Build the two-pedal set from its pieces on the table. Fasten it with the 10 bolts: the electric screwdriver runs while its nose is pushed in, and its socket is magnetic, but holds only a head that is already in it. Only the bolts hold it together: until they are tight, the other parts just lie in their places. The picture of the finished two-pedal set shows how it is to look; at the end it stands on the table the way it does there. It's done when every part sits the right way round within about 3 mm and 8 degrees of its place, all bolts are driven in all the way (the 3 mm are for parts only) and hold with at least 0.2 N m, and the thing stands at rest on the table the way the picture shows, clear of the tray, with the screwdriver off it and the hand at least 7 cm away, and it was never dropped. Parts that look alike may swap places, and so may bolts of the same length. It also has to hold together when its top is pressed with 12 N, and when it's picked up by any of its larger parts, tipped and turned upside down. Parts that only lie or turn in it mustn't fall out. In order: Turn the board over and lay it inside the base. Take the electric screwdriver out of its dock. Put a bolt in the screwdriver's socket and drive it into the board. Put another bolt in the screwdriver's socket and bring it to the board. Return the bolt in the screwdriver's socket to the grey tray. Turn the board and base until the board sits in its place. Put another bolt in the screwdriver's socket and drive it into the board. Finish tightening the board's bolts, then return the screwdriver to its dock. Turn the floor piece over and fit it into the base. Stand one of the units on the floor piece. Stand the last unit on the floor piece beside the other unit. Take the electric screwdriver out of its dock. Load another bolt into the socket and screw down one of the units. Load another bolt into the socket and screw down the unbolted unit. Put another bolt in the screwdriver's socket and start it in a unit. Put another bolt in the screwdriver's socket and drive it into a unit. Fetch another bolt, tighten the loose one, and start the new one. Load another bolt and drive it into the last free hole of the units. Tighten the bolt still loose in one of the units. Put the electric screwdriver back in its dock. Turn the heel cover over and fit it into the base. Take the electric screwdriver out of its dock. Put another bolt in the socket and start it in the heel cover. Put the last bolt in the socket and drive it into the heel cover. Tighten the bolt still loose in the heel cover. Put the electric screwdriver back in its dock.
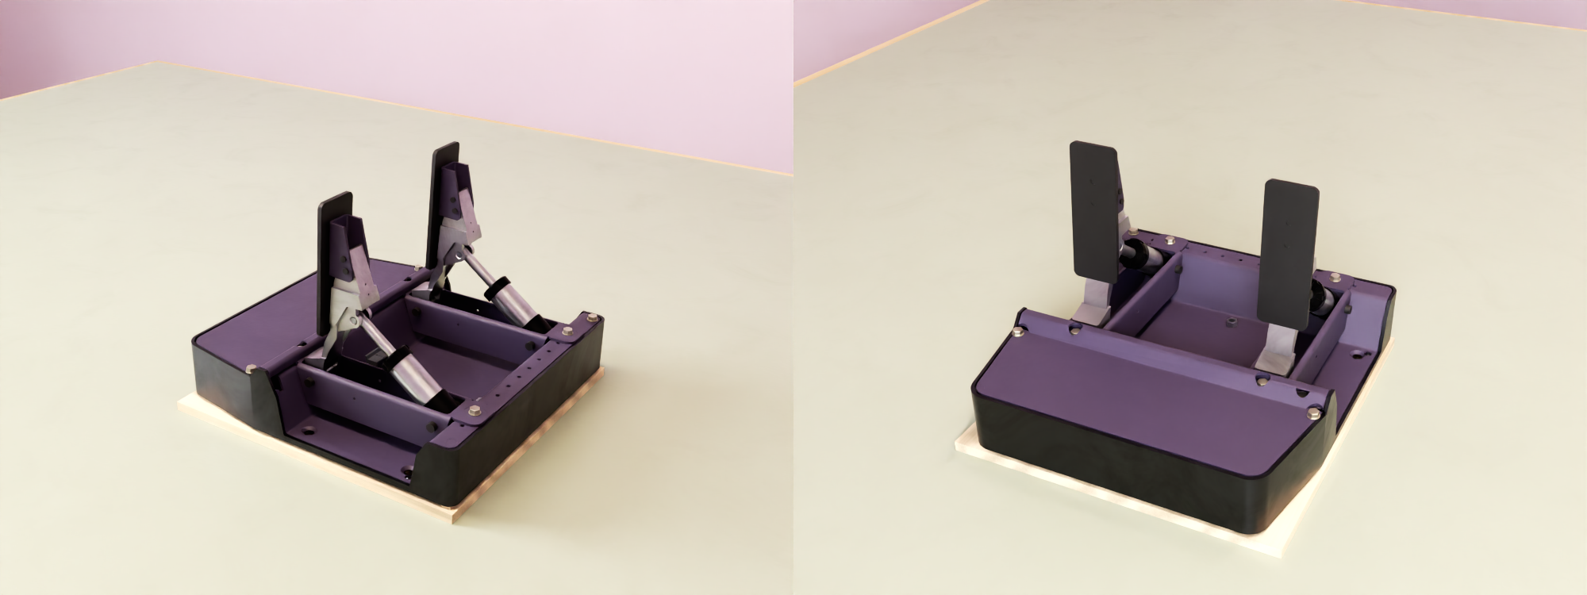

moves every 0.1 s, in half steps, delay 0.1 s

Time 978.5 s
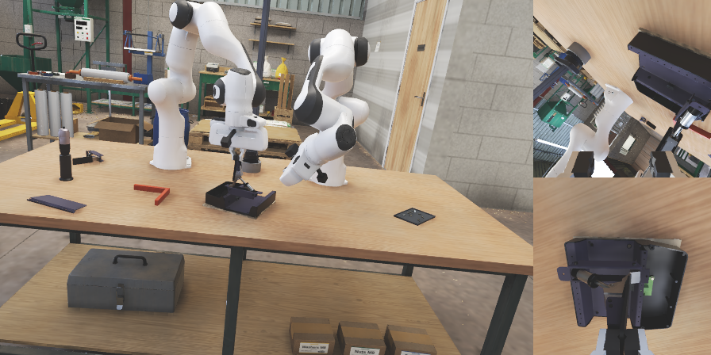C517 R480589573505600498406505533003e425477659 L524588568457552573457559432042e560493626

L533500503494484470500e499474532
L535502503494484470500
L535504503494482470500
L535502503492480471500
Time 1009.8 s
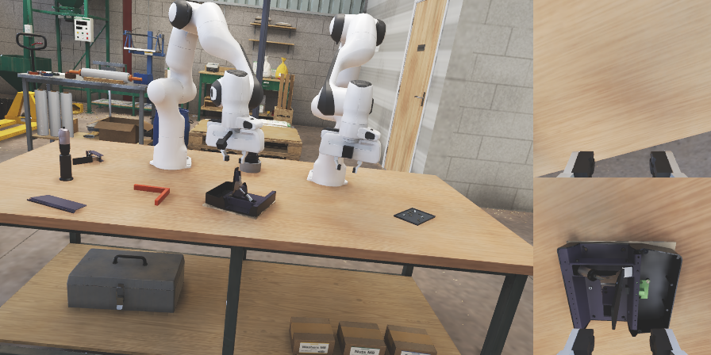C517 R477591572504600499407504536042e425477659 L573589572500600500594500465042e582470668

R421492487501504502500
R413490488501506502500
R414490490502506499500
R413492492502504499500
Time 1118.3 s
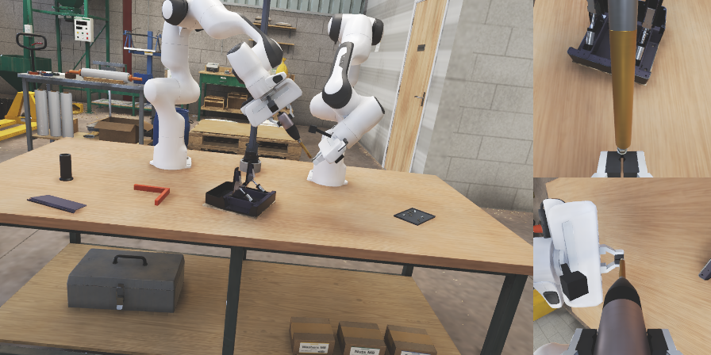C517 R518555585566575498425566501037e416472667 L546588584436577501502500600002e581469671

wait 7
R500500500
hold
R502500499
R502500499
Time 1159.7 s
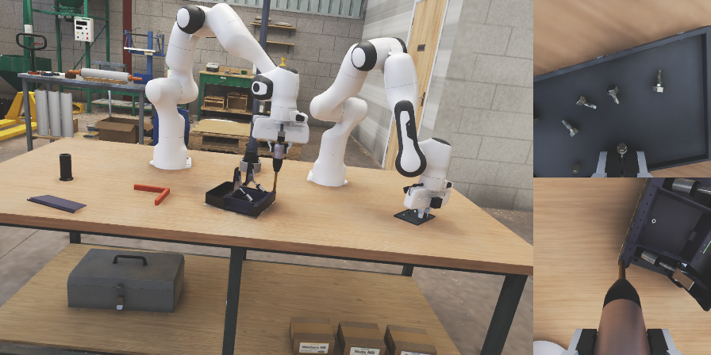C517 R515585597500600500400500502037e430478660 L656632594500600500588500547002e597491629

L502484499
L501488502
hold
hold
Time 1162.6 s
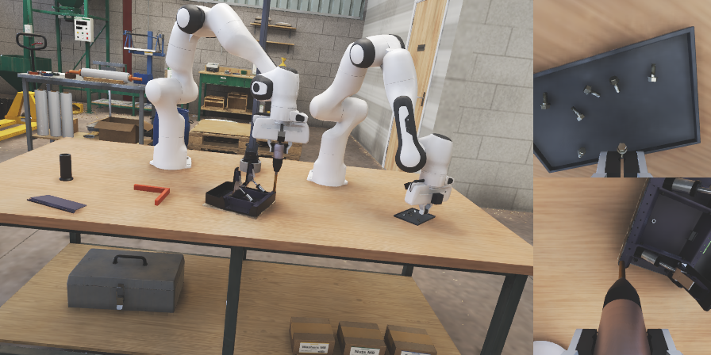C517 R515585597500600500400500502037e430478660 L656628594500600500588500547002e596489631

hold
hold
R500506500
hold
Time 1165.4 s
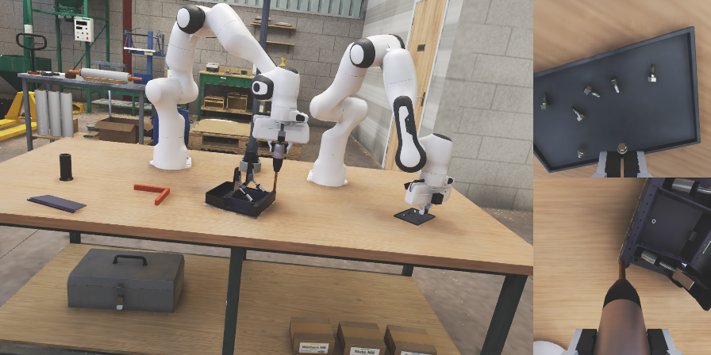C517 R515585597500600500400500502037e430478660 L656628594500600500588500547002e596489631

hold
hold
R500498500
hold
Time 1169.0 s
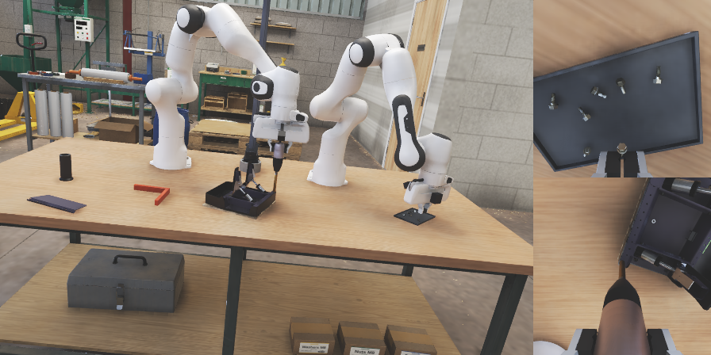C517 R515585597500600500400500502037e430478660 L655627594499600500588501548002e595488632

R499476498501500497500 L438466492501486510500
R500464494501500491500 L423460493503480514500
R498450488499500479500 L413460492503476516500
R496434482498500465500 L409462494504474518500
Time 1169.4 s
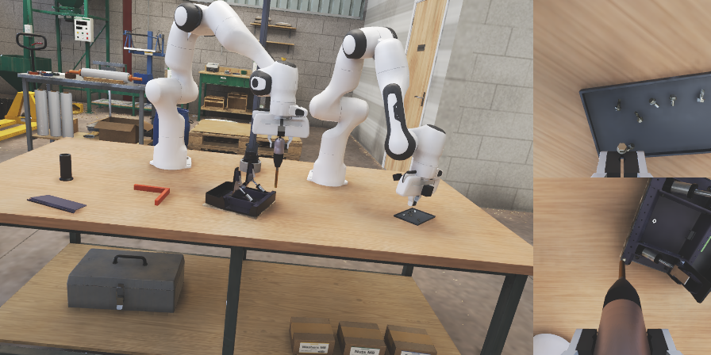C517 R515579597505600500400505502037e428477661 L641620593491600500580507559002e590482639

R494426477498500452500 L404464493504474518500
R493416468499500443500 L404464493504474518500
R493416467499502441500 L404466493507476519500
R496424465499502448500 L409466494508476518500
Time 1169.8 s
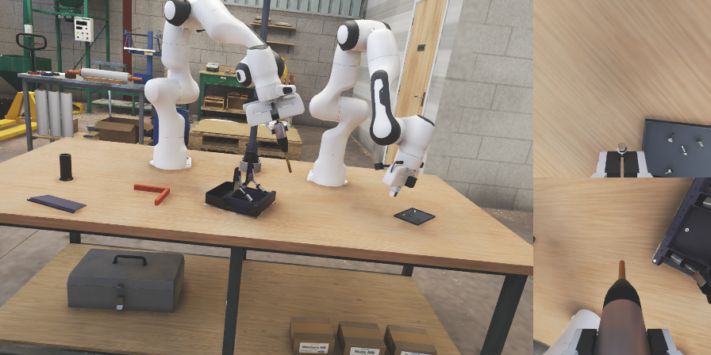C517 R514563591541591500409541501037e417472667 L620612591479598500566514574002e586475651

R503442472498502458500 L408466492508476518500
R507460478498500471500 L406468490508476518500
R506476487499500484500 L405470489508476518500
R502490493 L404470491509476520500
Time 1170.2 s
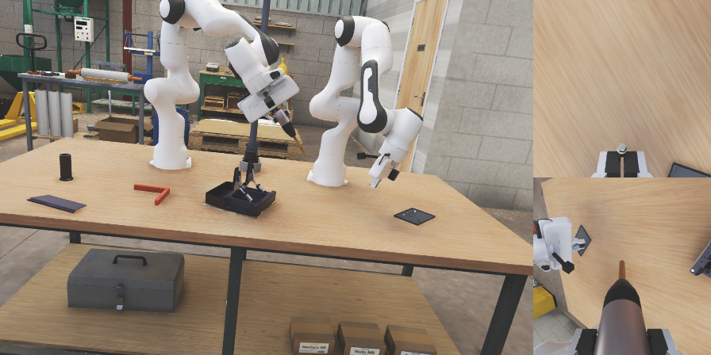C517 R515552586564576498424564501037e413471669 L601605589467594501549516586002e585471661

R501496497501500497500 L404468493511478519500
R500500500 L406468490511478519500
R500500500499500498500 L406470490511476519500
L406470490513478519500
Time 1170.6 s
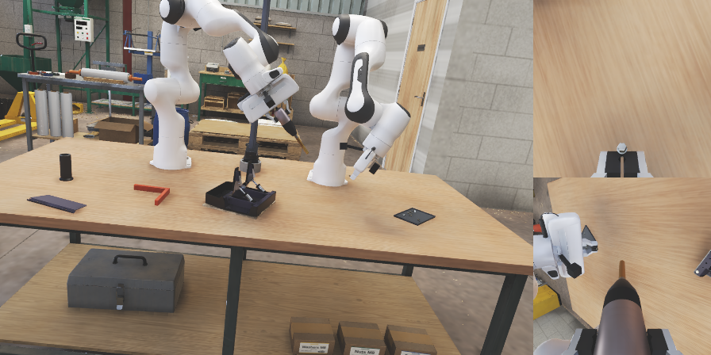C517 R515552585566575499425566501037e413471669 L580599587454589501530515594002e584470668

L406470490513478519500
L406468492515478518500
L407468494514480516500
L415470494512484517500
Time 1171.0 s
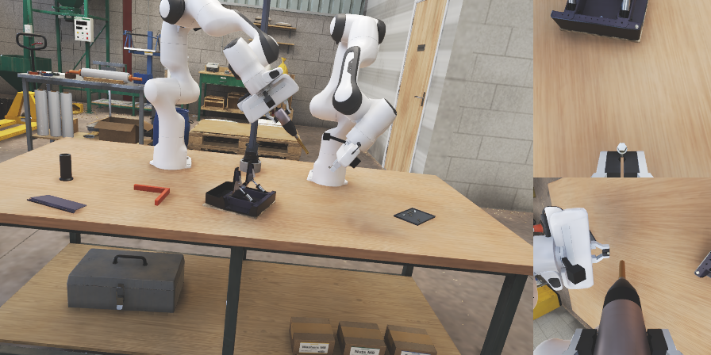C517 R515552585566575498425566501037e413471669 L563593586445583501514508599002e583469671

L430476493511486513500
L451484494508490510500
L472490497505494507500
L489498500
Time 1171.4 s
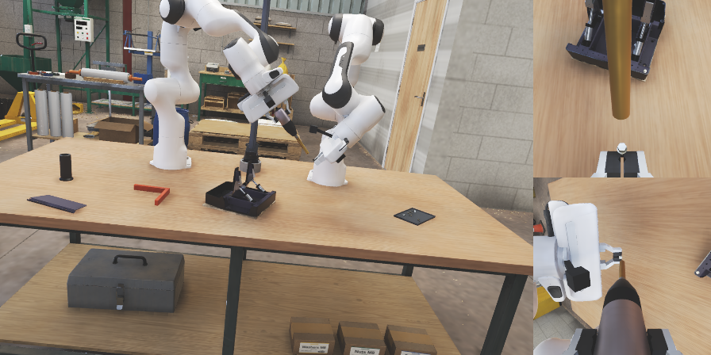C517 R515552585566575498425566501037e413471669 L547588585437577502503500600002e581469672

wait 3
L500500500
hold
hold
L500500500500500500497
hold
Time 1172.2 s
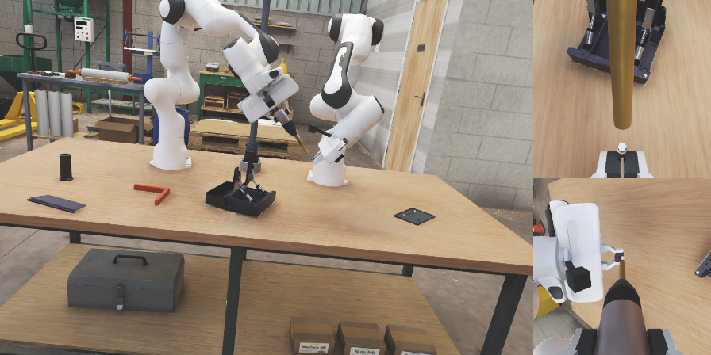C517 R515552585566575498425566501037e413471669 L546588585436577501502500600002e581469672

hold
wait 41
R503502501
R506506500
R508510499
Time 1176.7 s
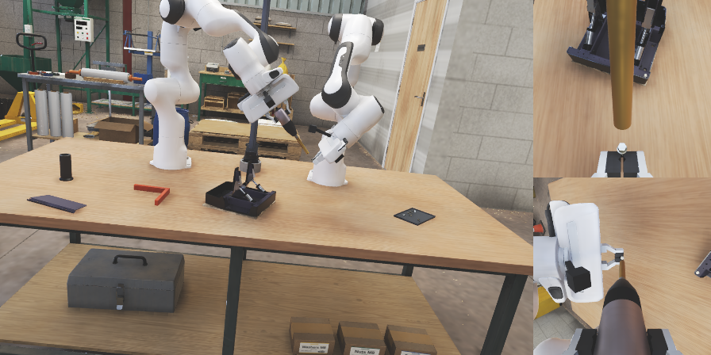C517 R515552585566575498425566501037e413471669 L546588585436577501502500600002e581469672

R510510499
R508508499
R506506500
R504504499 L500498500
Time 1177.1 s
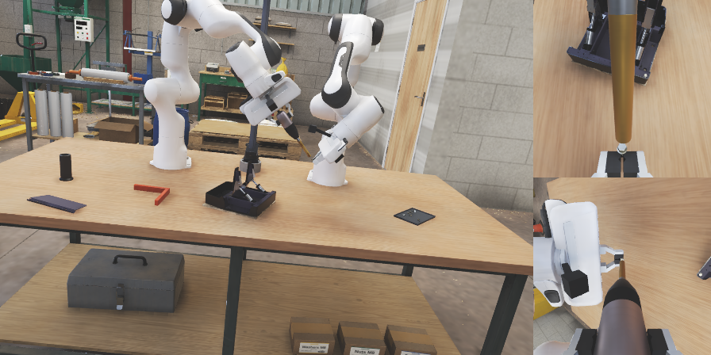C517 R517554585566575498425566501037e415472668 L546588585436577501502500600002e581469672

hold
R502500499
R500498500
hold
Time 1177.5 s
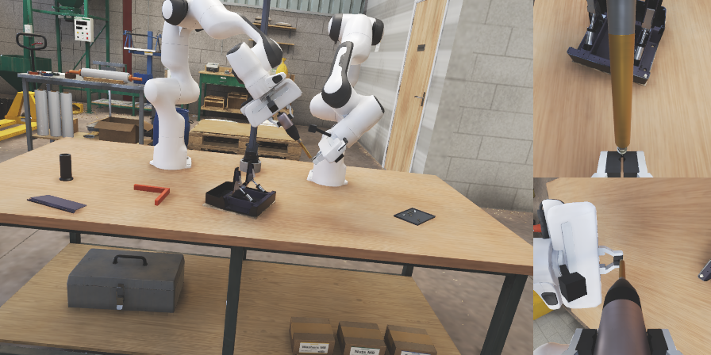C517 R518555585566575498425566501037e416472667 L546588585436577501502500600002e581469672

hold
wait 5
R502498499
R504500499
R504502499
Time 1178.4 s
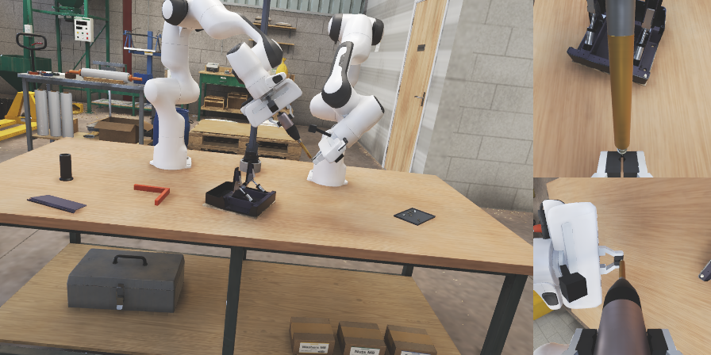C517 R518555585566575498425566501037e416472667 L546588585436577501502500600002e581469672

R502502499
R503502501
hold
R503502501
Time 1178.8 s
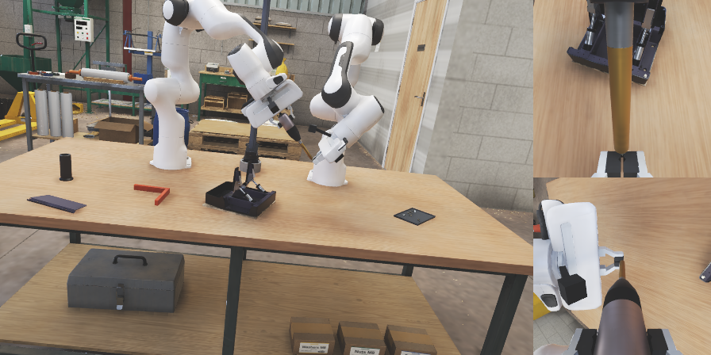C517 R519556585566575498425566501037e416472666 L546588585436577501502500600002e581469672

R504502501
R506506500
R506506500
R506508500
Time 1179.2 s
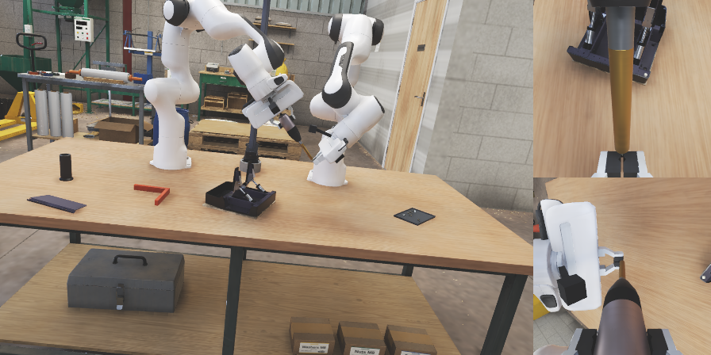C517 R519556585566575498425566501037e417472666 L546588585436577501502500600002e581469672

R507506502
R506508500
hold
R504506501
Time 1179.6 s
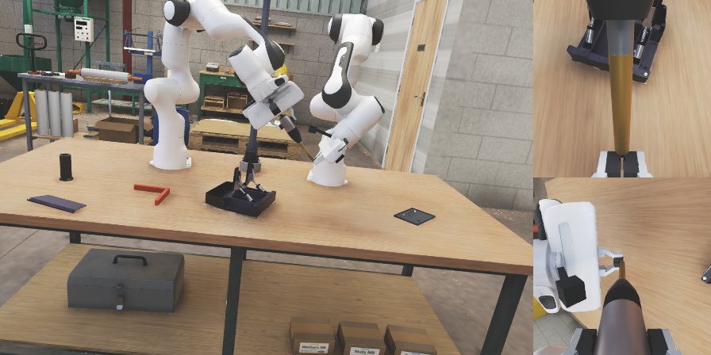C517 R520557585566575499425566501037e417473666 L547588585436577501502500600002e581469672

hold
R507504502
hold
R505504502
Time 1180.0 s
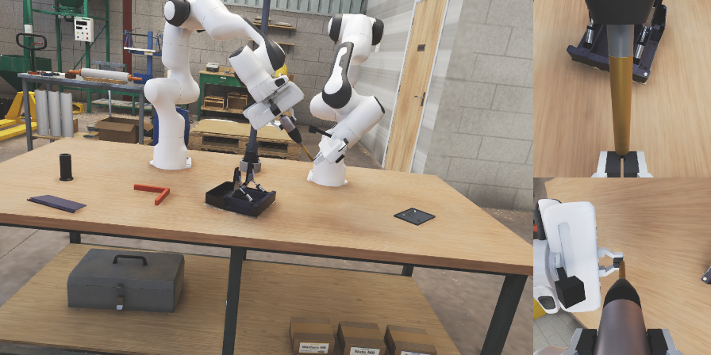C517 R520557585566575498425566501037e418473665 L547588585436577501502500600002e581469672

R503502501
R501500502
hold
R500500500
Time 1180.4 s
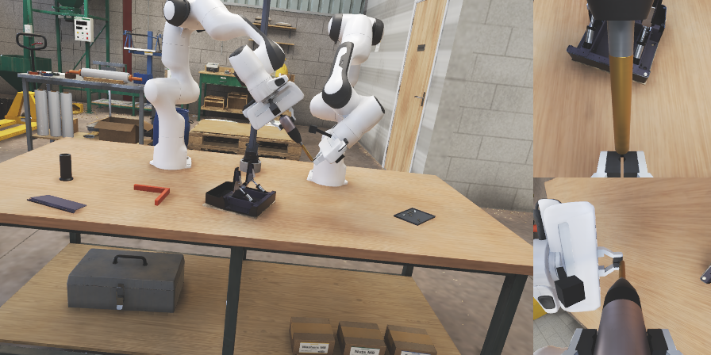C517 R520557585566575498425566501037e417473666 L547588585436577501502500600002e581469672

hold
hold
R503500501
hold
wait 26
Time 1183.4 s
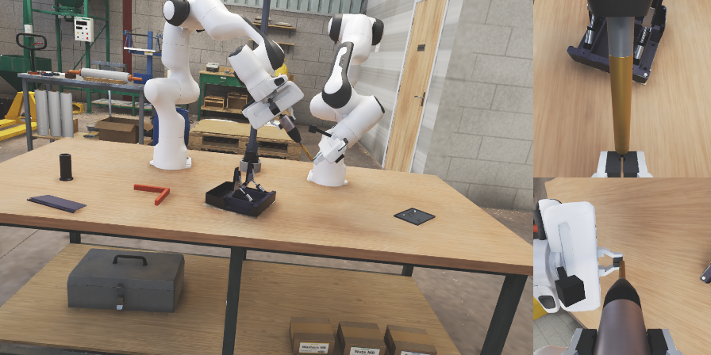C517 R519557585566575498425566501037e417472666 L546588585436577501502500600002e581469672

L497498499501500502514
L497498499501500502509
hold
hold
hold
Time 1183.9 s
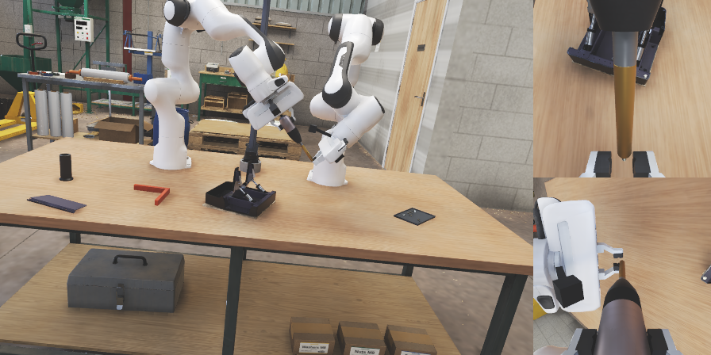C517 R520558585566575498425566501037e418473666 L546588585436577502502499600013e581469672

hold
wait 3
L500502500
hold
L504504501
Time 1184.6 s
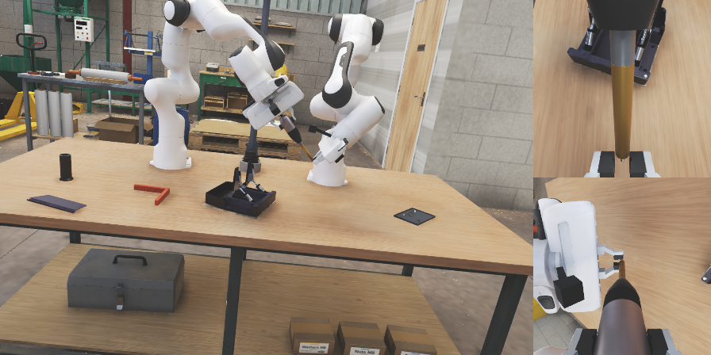C517 R520557585566575498425566501037e417473666 L546588585436576502502500600011e581469672

R498496501 L509506501
R496494499 L517512500497500499500
R493490498 L523518498497502497500
R489486500 L538524500494508494500
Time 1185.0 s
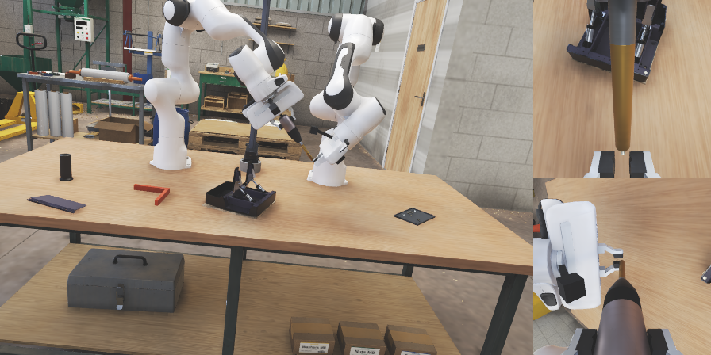C517 R520557585566575498425566501037e417472666 L548589585436577501502500600011e581469671

R483480500501500502500 L556528502489514491500
R473470497500500506500 L575528503485520486500
R465460491500500511500 L590528503481526483500
R453456487500500519500 L598528502481530481500
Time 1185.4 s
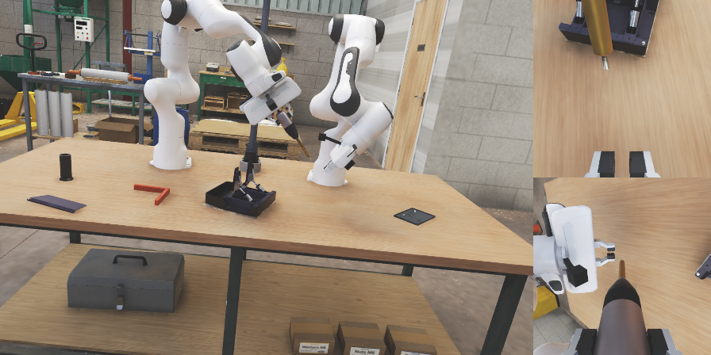C517 R517554585565576498424565501037e414471668 L557594585440580501510506599011e581470668

R443458482500500525500 L601530503483530481500
R430466476500500532500 L598530502482532479500
R422476472502500535500 L598532502482532479500
R417488469502500535500 L597532504485532480500
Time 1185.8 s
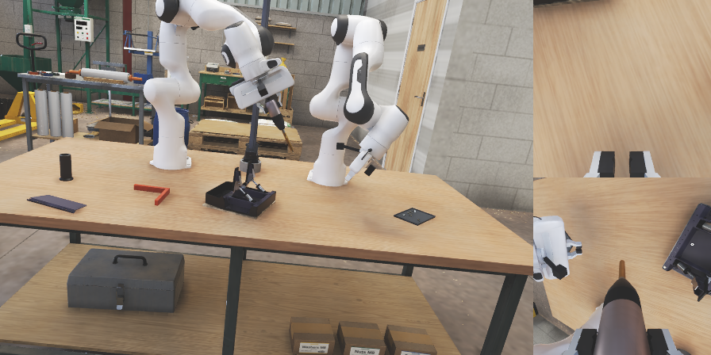C517 R504545581549587498413549501037e408470671 L581601586453588501536518591011e583471664

R416498472502500535500 L597532504485532480500
R419508473502500535500 L596532503486532479500
R422518472500500536500 L596534503488534479500e495514455
R432534475501498534500 L598534502488534479500
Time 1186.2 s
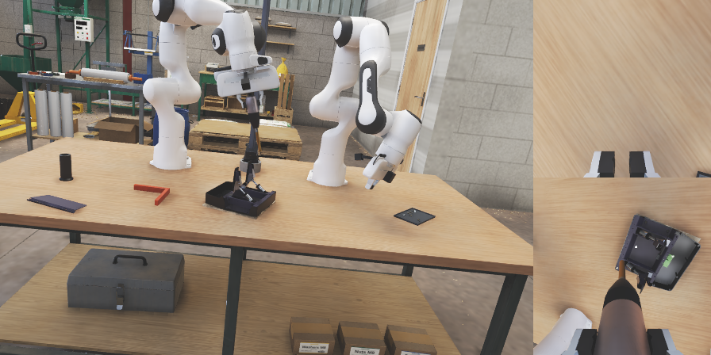C517 R486544575524597499403524502037e406470671 L601608587466594501560521577011e584473657

R442548478502500529500 L597534500490534478500
R456564483501500521500 L598534502492534477500
R468576488500500513500 L598532502493534479500
R485586493 L597534500493534479500
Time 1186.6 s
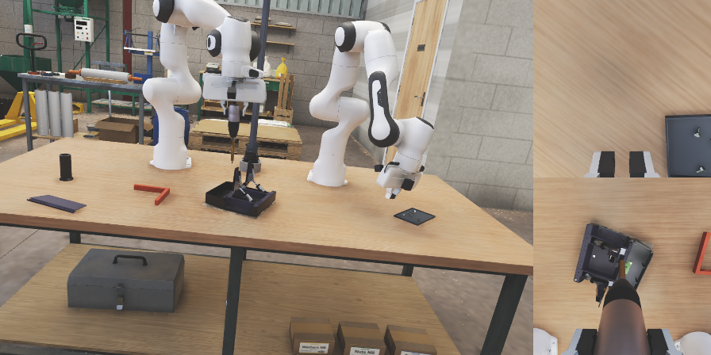C517 R474553570503600499400503502037e408471667 L622615587481598501581515556011e584477646

R497588497 L591538500495534480500
R500580500 L581538501496530482500
R499566503 L572534505497526484500
R499544503 L552526503498518488500
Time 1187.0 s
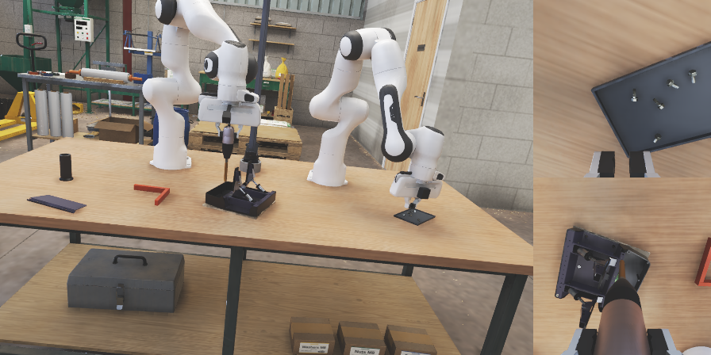C517 R471572569500600499400500501037e412472662 L642622588494600501594505534011e588484635

R499526503 L530518500499508492500
R500510500 L512510498499502496500
L504504499
R501498502
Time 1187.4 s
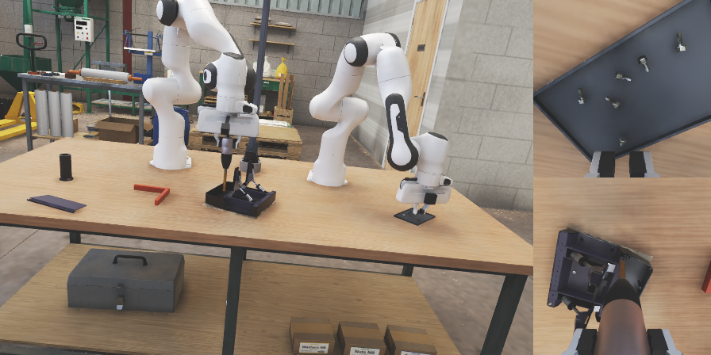C517 R471578569500600499400500501037e414473659 L649627588500600500597500525011e591488631

hold
R500498500501500502500
hold
hold
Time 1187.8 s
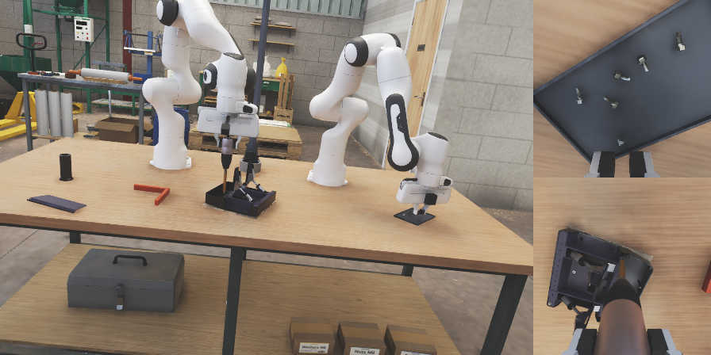C517 R471579569500600499400500501037e414473659 L650627588500600500597500525011e591488631

hold
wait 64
R500500500
R501502502
R501508502
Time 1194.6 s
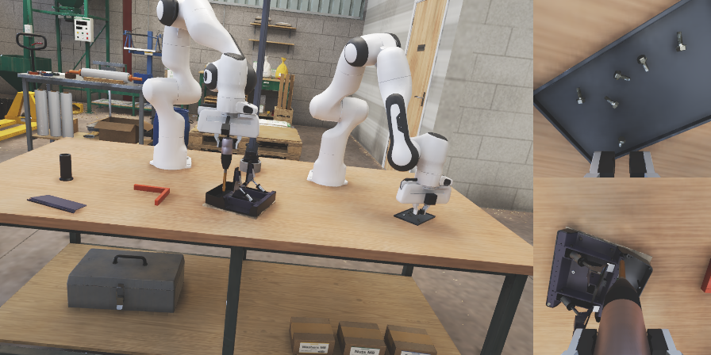C517 R471579569500600499400500501037e414474659 L649627588500600500597500525011e591488631

R501512502
R499512503
R500508500
R500506500
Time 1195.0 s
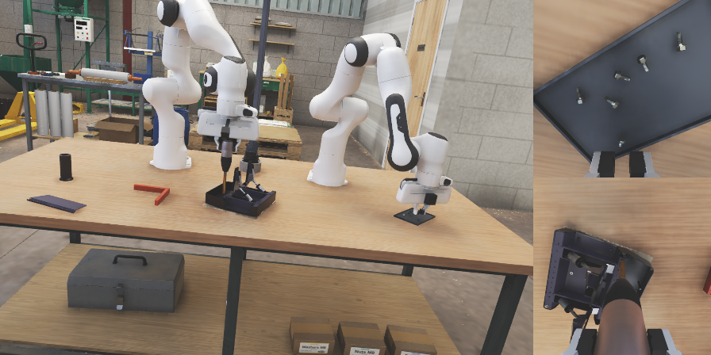C517 R471581570500600499400500501037e415474658 L649627588500600500597500525011e591488631

R500506500
hold
R501502502
hold
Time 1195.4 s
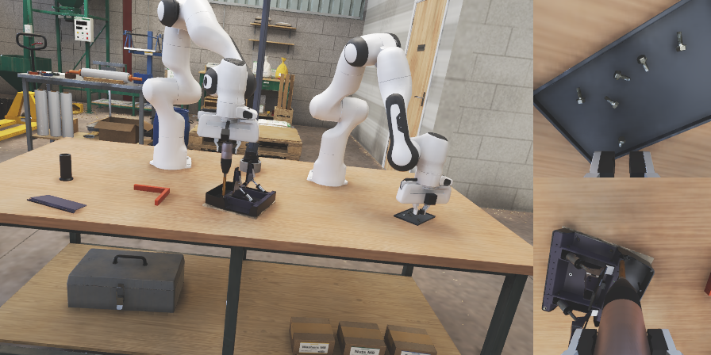C517 R471583570500600499400500501037e415474658 L649627588500600500597500525011e591488631

R500500500
hold
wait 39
R500500500
hold
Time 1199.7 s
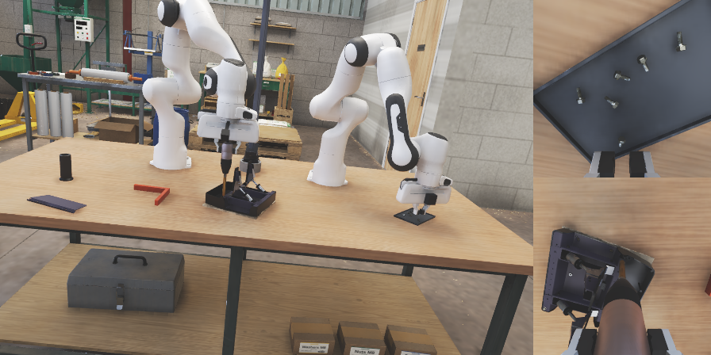C517 R471583570500600499400500501037e415474658 L649627588500600500597500525011e591488631

R500500500
R500500500
hold
R500500500
